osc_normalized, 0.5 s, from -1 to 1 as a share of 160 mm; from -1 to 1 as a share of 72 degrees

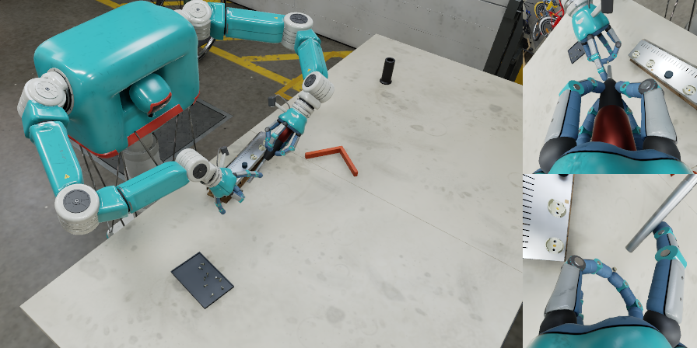R 458 -3 80, 24 56 -79, 92 -40 0, 0, tips 0 -6 109, 75 0 122, 0 6 109, -76 0 122. L 480 115 179, -15 -75 -64, -99 7 14, 22, tips 0 19 121, 18 0 120, 0 -17 120, -18 0 121. Base. Camera 1098 -713 1091, -45 56 -70, 78 63 0

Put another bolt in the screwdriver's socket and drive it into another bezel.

[0.000, 0.000, 0.000, 0.000, 0.000, 0.000, 1.00, 0.000, 0.000, 0.000, 0.000, 0.000, 0.000, 0.000, -0.001, -0.008, 0.000, 0.000, 0.000, -0.007, -0.046, -0.021, 0.000, 0.000, 0.000, 0.88, 0.000, 0.000, 0.000, 0.007, 0.000, 0.006, 0.000, 0.000, 0.000, 0.000, 0.000, 0.000, 0.000, 0.000, 0.000]
